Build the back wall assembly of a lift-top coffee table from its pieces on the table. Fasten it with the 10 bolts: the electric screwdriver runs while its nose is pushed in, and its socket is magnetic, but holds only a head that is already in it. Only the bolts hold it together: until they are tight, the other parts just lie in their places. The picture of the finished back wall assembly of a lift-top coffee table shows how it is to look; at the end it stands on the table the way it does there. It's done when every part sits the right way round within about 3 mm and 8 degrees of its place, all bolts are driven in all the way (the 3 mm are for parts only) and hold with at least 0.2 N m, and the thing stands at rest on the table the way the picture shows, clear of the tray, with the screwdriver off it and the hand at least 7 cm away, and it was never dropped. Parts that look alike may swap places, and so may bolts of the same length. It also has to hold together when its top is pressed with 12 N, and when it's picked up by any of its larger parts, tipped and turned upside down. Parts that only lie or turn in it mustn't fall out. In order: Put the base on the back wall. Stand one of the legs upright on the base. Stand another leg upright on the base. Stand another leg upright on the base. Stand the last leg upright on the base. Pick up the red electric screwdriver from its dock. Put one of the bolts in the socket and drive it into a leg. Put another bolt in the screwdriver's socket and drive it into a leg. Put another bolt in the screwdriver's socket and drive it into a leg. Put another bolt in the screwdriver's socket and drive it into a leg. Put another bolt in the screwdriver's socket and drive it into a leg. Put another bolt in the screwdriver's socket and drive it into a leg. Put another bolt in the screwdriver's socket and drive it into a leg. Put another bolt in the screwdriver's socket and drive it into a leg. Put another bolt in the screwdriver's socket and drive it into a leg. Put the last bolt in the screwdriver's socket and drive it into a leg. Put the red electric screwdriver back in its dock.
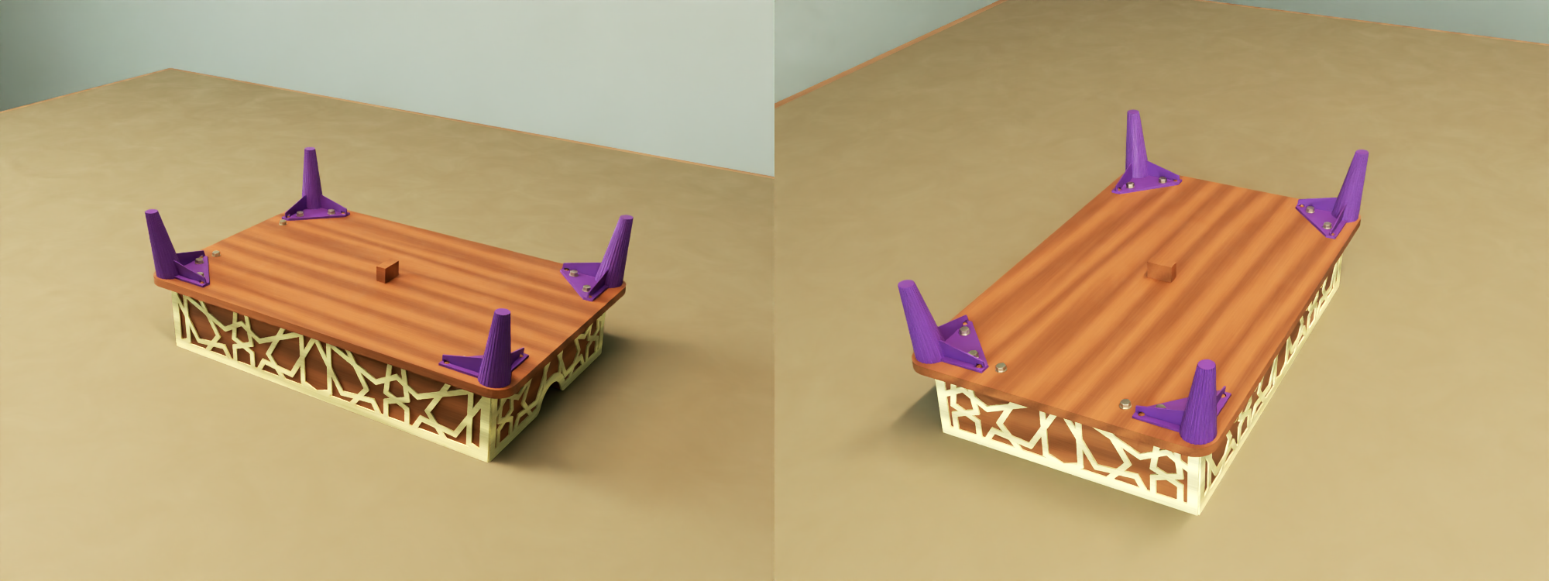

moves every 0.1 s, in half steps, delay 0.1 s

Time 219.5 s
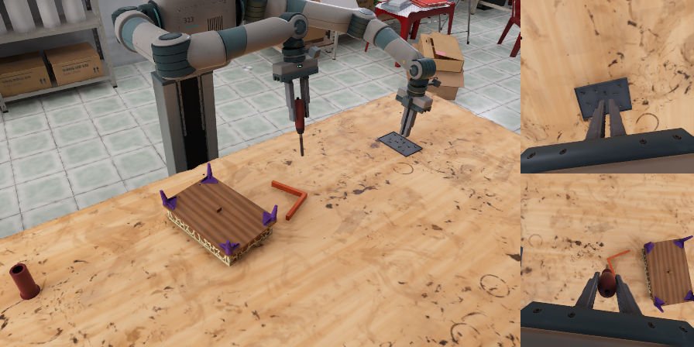C538 R531666528512597480414500449035e445604503 L638721591497600498554500416009e597637665

R504520505498492499500 L496500502502468501500
hold
hold
hold
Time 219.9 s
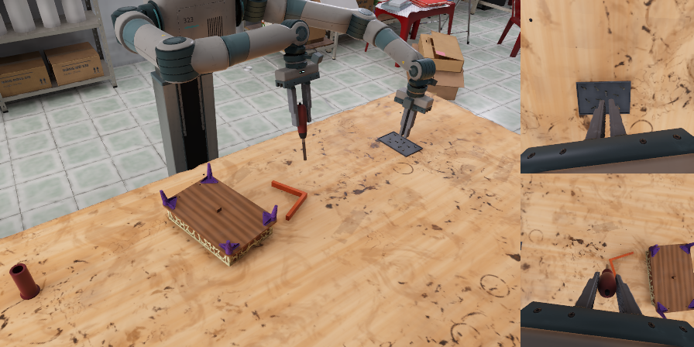C538 R532670528513597480416500445035e447607504 L638721591497600498567500425009e597637665

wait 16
L497508500498502499500
L499524502498504499500
L498540503498508499500
L499550504500510500500
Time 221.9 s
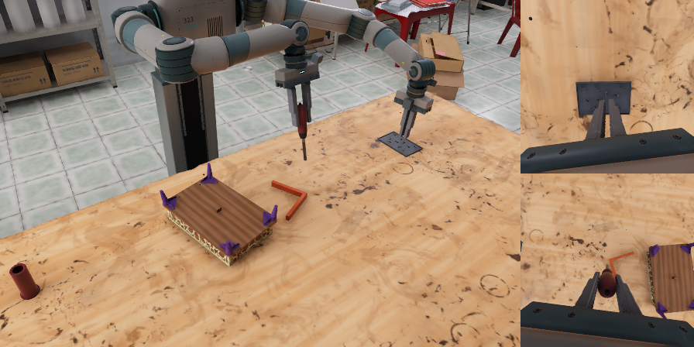C538 R532670528513597480417500445035e447607504 L638723591497600497567500425009e597638665

L499542502
L499528502
hold
hold
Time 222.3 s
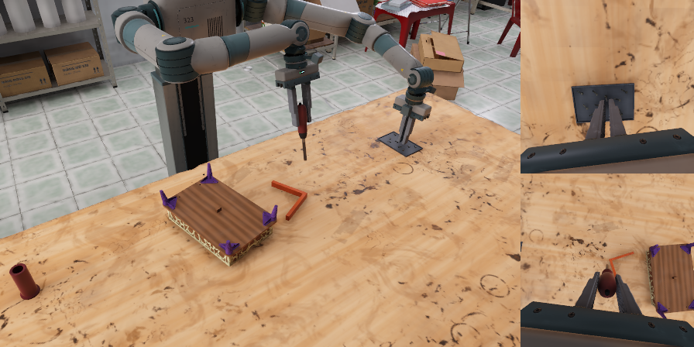C538 R532670528513597480417500445035e447607504 L639730592497600498563500423009e596641663

hold
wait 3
L497500500
L497502500
L496504502
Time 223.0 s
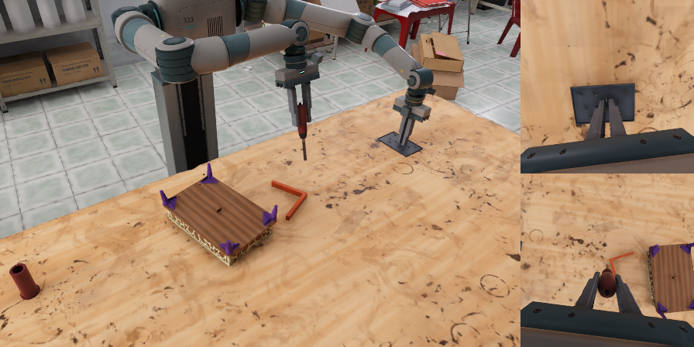C538 R532670528513597480417500445035e447607504 L639731592497600498563500423009e596641663

L498506503
L498506503
L496506502
L496504502
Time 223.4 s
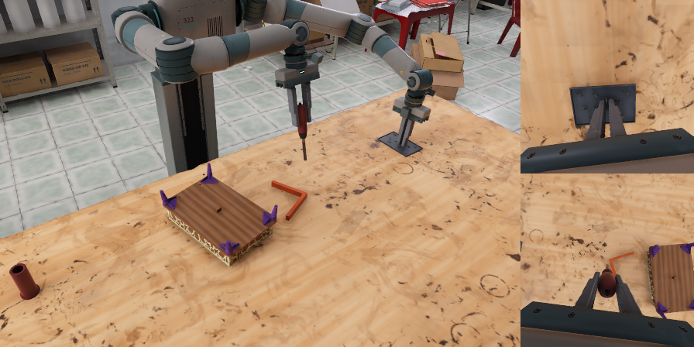C538 R532670528513597480417500445035e447607504 L639732592497600497563500423009e596642663

L496496502
hold
hold
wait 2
L497496500
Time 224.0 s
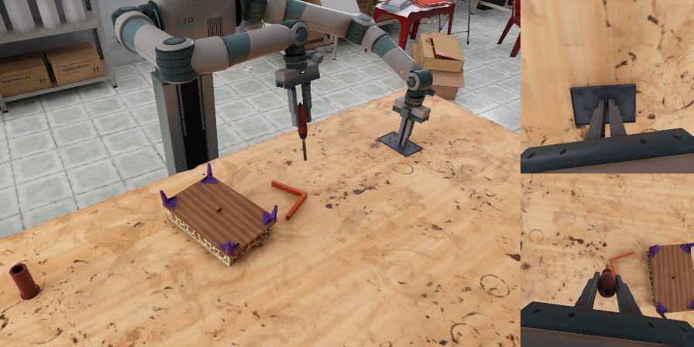C538 R532670528513597480417500445035e447607504 L639732592497600498563500423009e596642663

hold
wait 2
L497496500500500500491
hold
hold
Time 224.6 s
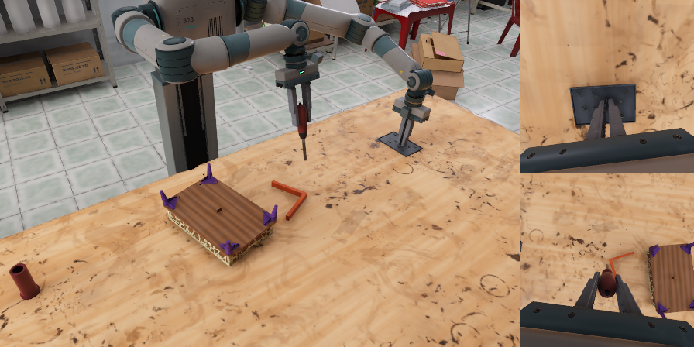C538 R532670528513597480417500445035e447607504 L639732592497600498563500423001e596642663

hold
hold
hold
hold
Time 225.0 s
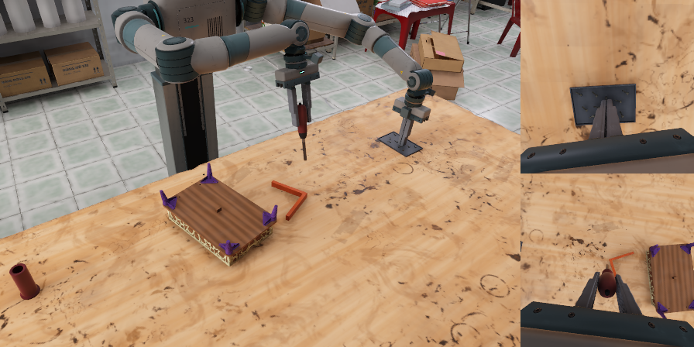C538 R532670528513597480417500445035e447607504 L639732592497600498563500423001e596642663

hold
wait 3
R502498504 L496490502
R519504515 L496466502
R533514523 L493444499498504499500
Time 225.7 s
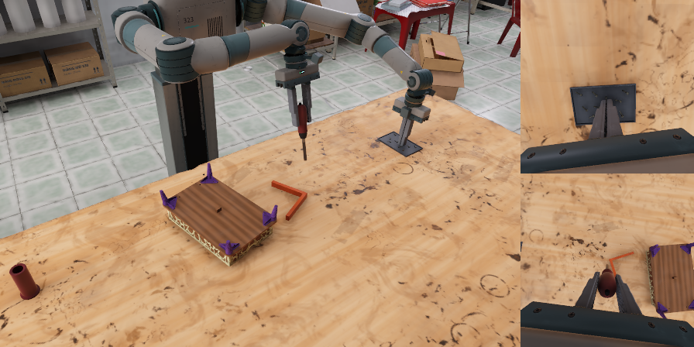C538 R532670528513597480416500445035e447607504 L638731592497600498563500423002e596642663

R536530523 L483436489495514504500
R526538515 L470444480492526507500
R514532508 L460462474489536511500
R503518502498500499500 L453478469486544512500
